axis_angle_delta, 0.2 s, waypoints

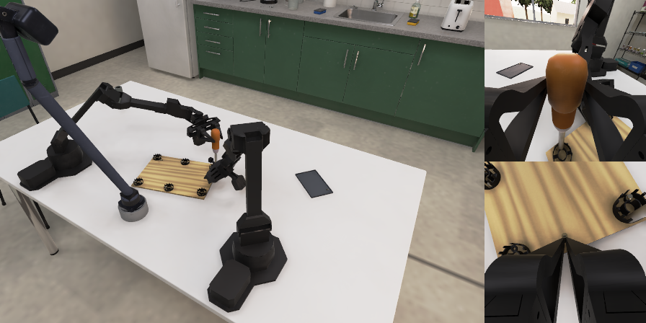R 271 -151 782, -2 54 -84, 100 -4 -5, 2. L 357 -133 927, -32 -94 -16, -95 31 3, 37. Camera -491 -757 1633, 68 40 -62, 52 -86 0

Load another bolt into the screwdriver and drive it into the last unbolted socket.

right position: 0.0 0.0 0.0; rotation: -0.40 -0.55 0.74 0.1; gripper: 0.0
left position: 0.1 0.1 0.0; gripper: 3.2
